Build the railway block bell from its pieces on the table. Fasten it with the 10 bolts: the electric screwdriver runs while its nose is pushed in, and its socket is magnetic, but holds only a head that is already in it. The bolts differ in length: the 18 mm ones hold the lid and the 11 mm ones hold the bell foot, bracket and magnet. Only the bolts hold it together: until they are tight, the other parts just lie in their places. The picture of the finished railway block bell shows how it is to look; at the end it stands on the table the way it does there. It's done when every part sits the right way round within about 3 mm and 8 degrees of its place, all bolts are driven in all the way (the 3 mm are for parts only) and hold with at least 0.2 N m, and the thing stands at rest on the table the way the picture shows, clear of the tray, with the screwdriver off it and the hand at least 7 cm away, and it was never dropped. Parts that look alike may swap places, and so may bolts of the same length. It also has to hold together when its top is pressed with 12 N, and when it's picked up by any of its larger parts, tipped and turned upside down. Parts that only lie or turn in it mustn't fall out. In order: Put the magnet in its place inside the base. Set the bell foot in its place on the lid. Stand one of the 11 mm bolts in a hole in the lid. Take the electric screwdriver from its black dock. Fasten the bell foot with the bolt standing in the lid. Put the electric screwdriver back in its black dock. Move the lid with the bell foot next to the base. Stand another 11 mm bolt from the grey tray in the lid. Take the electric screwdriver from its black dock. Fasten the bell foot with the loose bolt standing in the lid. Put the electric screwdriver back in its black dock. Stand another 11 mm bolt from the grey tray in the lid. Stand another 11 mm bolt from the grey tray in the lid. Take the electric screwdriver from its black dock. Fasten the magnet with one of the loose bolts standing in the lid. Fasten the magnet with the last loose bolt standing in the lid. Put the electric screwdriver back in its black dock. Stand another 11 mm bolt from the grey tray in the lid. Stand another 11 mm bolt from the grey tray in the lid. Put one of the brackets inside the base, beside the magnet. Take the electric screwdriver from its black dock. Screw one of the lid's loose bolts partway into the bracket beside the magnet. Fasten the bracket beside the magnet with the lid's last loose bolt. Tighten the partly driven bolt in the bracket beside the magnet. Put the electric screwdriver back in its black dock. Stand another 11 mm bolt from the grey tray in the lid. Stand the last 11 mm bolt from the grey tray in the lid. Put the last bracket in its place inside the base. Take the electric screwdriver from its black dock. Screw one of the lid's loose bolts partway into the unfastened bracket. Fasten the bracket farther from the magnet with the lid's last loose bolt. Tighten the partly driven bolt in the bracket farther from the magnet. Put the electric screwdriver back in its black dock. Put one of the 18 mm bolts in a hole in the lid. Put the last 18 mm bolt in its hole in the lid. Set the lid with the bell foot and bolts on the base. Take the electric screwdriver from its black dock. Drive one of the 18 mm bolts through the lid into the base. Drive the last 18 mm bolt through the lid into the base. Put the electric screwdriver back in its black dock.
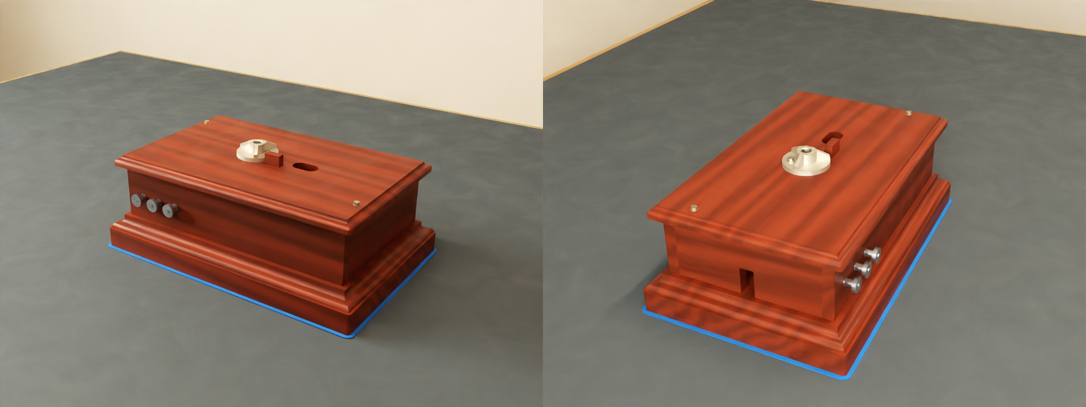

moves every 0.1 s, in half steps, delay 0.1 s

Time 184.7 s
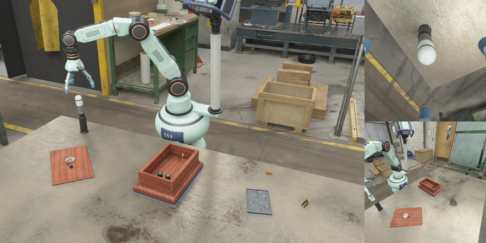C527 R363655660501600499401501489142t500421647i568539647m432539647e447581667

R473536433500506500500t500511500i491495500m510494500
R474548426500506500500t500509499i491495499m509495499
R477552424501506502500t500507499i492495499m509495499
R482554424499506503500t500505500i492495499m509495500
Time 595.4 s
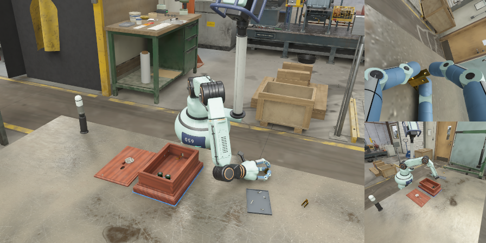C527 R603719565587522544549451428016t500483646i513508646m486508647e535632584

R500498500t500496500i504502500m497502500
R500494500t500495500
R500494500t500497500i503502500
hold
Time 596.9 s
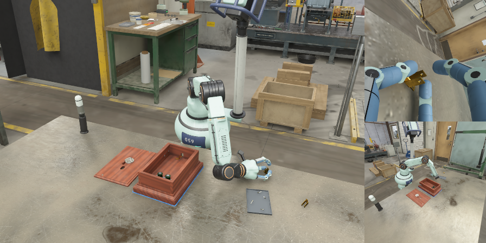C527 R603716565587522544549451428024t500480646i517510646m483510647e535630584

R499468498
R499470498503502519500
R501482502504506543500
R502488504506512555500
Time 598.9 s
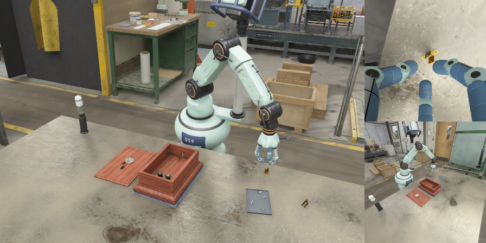C527 R602707567506600504440507421024t500480646i517510646m483510647e553590615

R499506503498562510500
R499506503497564508500
R499508503498564505500
R501510502499560503500
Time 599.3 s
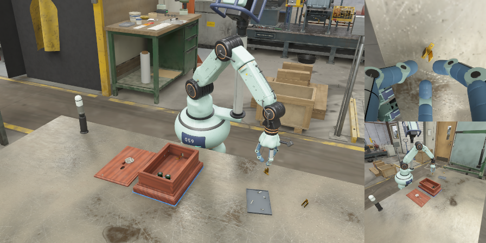C527 R602709567501600501407501463024t500480646i517510646m483510647e555590615

R501510502501556502500
R499508503501548502500
R498506501500538500500
R500504500500528500500
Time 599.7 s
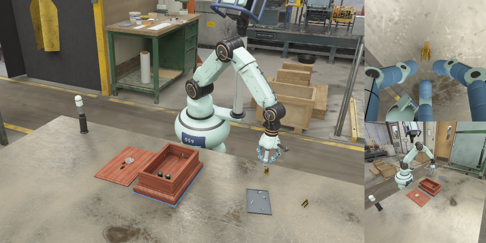C527 R602710567500600501400500494024t500480646i517510646m483510647e556591615

R500502500500520500500
R501502502498512501500
hold
R500500500
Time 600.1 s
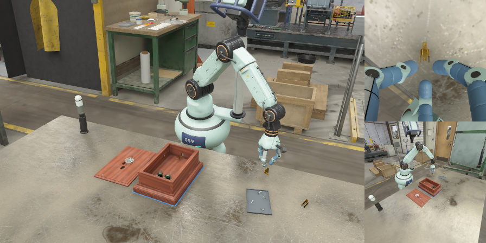C527 R602711567500600500400500504024t500480646i517510646m483510647e556591615

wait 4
R500502500
R500512500
R502524499
R502526499502498499500
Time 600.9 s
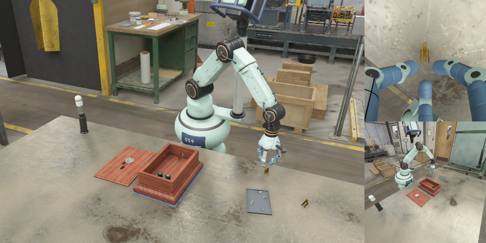C527 R602713567499600500400499504024t500480646i517510646m483510647e557593614

R502524499
R500520500
R500514500
R500508500
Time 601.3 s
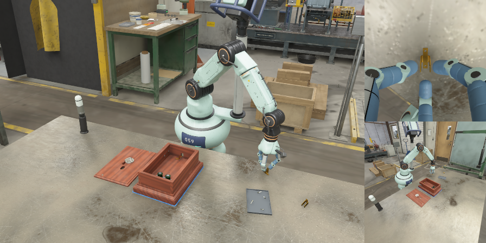C527 R602718567500600501400500503024t500480646i517510646m483510647e558595612

hold
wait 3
Rt500501500i499499500m501499500
Rt500503499i496497498m505497498
Rt500506498i491495496m509494496
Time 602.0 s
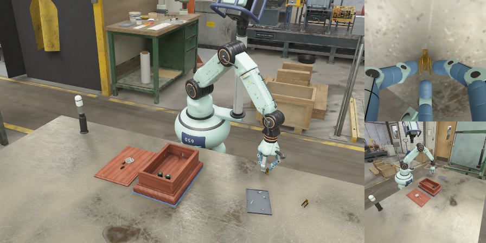C527 R602718567500600501400500503022t500481646i516509646m484509647e558595612

Rt500508497i489494495m511493495
Rm508495496
Rt500507497i494495497m505497497
Ri496493498
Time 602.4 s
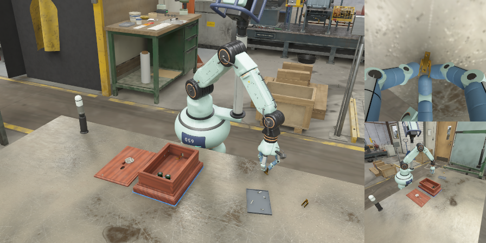C527 R602718567500600501400500503008t500485645i510508644m494503642e558595612

Ri496493497
Rt500506498i496492497
Ri495492496m501499500
hold
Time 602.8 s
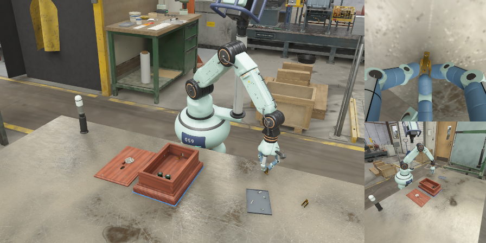C527 R602718567500600501400500503007t500485645i510508645m495503641e558595612

Ri495492496
Rm501500500
Ri495491496
hold
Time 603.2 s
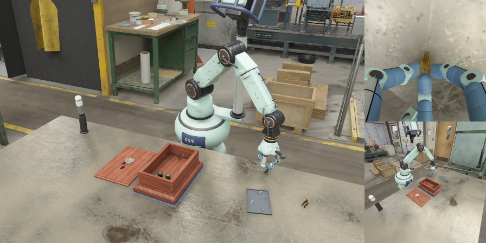C527 R602718567500600501400500503007t500485646i511508645m495502641e558595612

hold
Ri495491496
R499492498
R497478499500502500500t500507497
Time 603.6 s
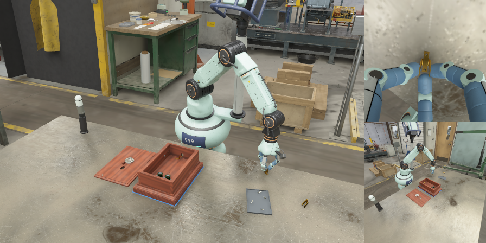C527 R602718567500600501400500503007t500485646i511507645m495502641e558595612

R483464497500506500500i495491496
R462452495500510500500
R443446493501514502500
R431444492501516502500
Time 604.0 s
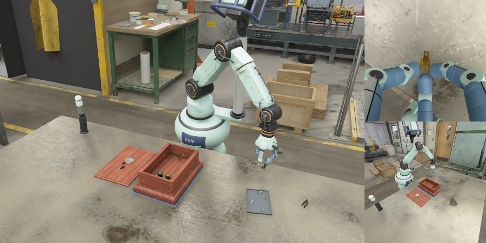C527 R594708566500600501401500510007t500485646i511507645m496502641e551588616

R424448491500516500500i495491496
R420450489500516500500
R417454486501518502500
R412458486501520502500
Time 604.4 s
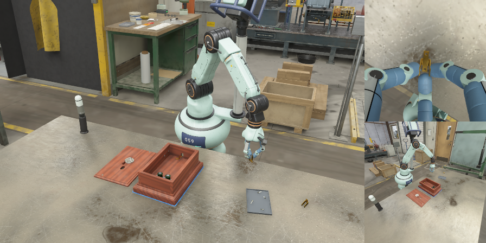C527 R577696564500600501403500523007t500485646i511507645m496502641e539581622

R412464486501518502500
R411470482501520502500
R408476481501520502500
R406480482501520502500i496491496
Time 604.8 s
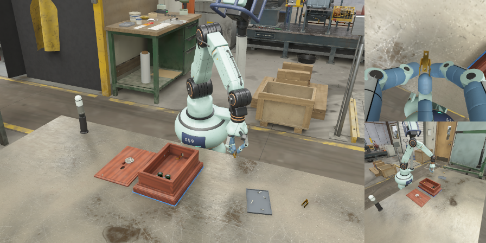C527 R557690560500600501407500538007t500485646i511507645m496502641e530577627

R405486481500522500500
R405492481498522501500
R407496484499522503500i495491496
R405496485501520502500
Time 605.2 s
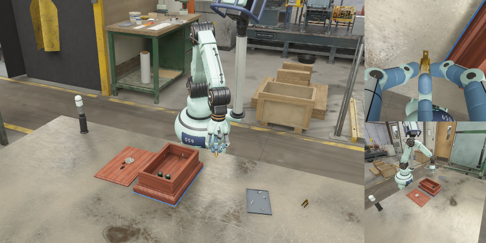C527 R536687557501600501415500553007t500485646i512507645m496502641e524577628

R403500486501520502500
R403504486499520503500
R405508485499520503500
R405508485501518502500
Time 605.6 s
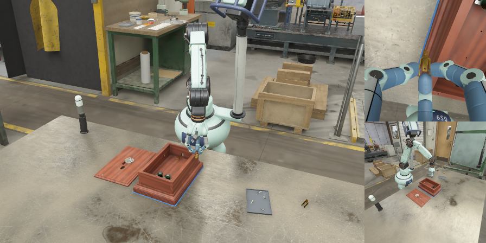C527 R514688553501600501424500565007t500485646i512507645m496502641e518578626

R404512483500518500500
R405516481498518501500
R418520483499516503500
R432526489501516502500
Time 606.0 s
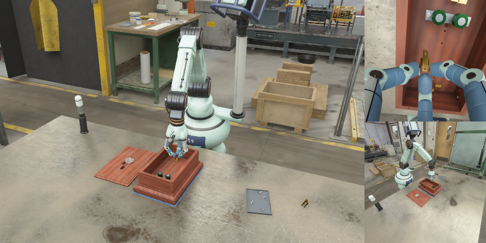C527 R494691550501600501434500575007t500485646i512507645m496502641e511582621

R457534495501510502500
R481540498499504503500
R498538501
R501530502
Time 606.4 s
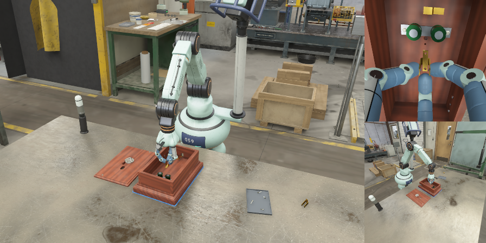C527 R488699549500600501437499578007t500485646i512507645m496502641e508586617

R500516500
hold
hold
hold
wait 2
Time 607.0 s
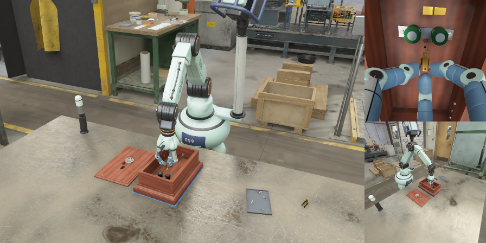C527 R488701549500600501437499578007t500485646i512507645m496502641e508587616

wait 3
R500502500499500498500
R503512501498502496500
R503522501498504496500
R504524503498506496500
R504522503498506496500
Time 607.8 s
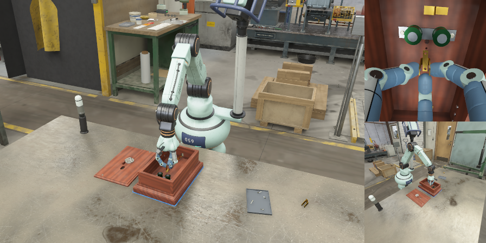C527 R489705549502600500439502579007t500485646i512507645m496502641e507588615

R501518502
R500514500
R500510500
R500506500
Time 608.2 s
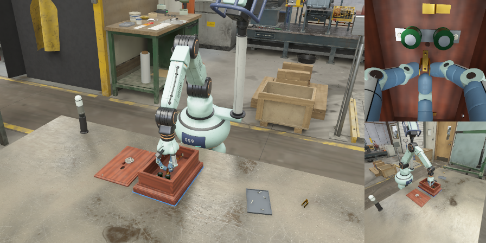C527 R489708550503600499441503581007t500485646i512507645m496502641e506589614

R500504500
R500504500
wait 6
Ri495493497
R500502500502500499500t500503499i498496499
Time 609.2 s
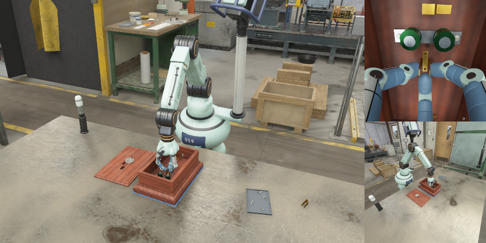C527 R489709550503600499441503581007t500485646i512507645m496502641e506589613

Rt500499500i501500500
Rt500497500i502501500m498501500
Rt500496500i503502500m496502501
hold
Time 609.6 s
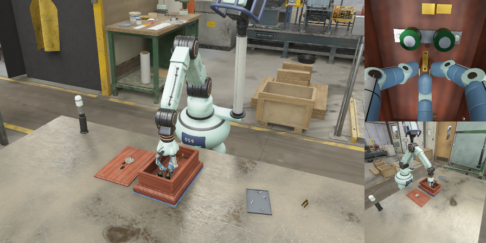C527 R489709550504600500441503581011t500482646i514508645m494503641e506590613

Rm496502501
Ri502501500m493504502
Rt500499500i502501501m492505503
Ri502501501m492505503
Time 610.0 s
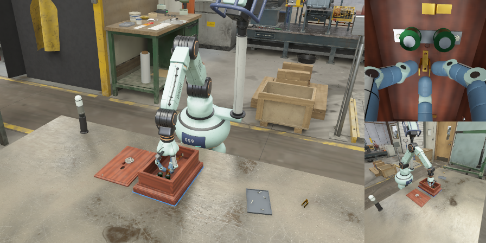C527 R489709550504600500441503581019t500480646i516509646m488507644e506590613

Rt500499501i502501501m495503503
Rm497502502
Rm498501501
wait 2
R500488500
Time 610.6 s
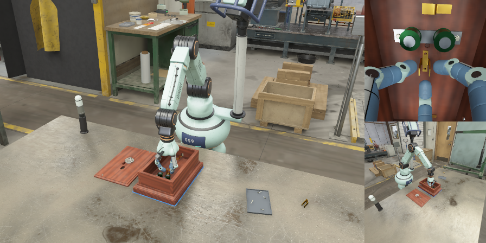C527 R489709550504600500441503581025t500479647i518510646m482510646e506590613

R500472500
R500462500
R501458502
R501472502
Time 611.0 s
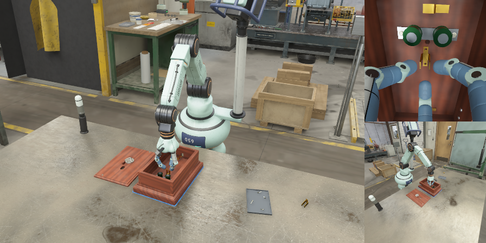C527 R489703550504600499441503581026t500479647i518510646m482510646e507586617

hold
R500500500
R500500500
hold
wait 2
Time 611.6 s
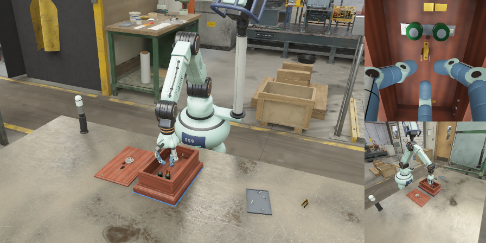C527 R489700550504600500441503581026t500479647i518510646m482510646e507586617

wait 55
R500498500t500499500i501500500
R496486502500502500500
R488474508500504500500t500498500i502501500m498501500
R471470526500508500500
R450470543500512500500t500497500i503502500m497502500
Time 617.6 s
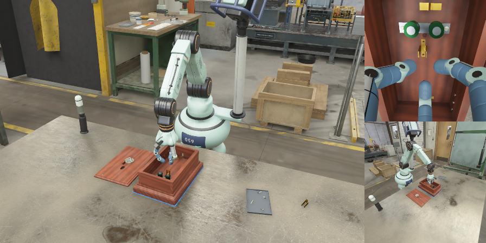C527 R486696552504600499443503582029t500477647i519511646m481511646e507584621

R436470555500514500500
R431472559503516501500t500497500i503502500m497502500
R429474563503516501500
R429478563501516502500t500497500i503502500m497502500
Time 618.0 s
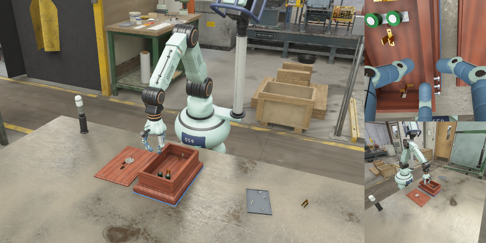C527 R471690565504600499453502588035t500474647i522513646m478513646e504579629

R427478564501516502500
R429478563503516501500t500496500i504502500m496502500
R426478562503516501500
R426478562503516501500t500496500i503502500m497502500
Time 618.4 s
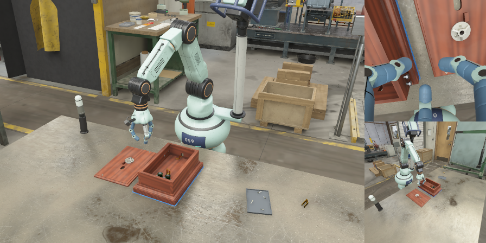C527 R455685579504600499465502594043t500470647i526515646m474515646e502576636

R424478563501518502500m498501500
R425476565501518502500t500496500i503502500m496502500
R427474564503518501500
R428474561503518501500t500496500i504502500m496502500
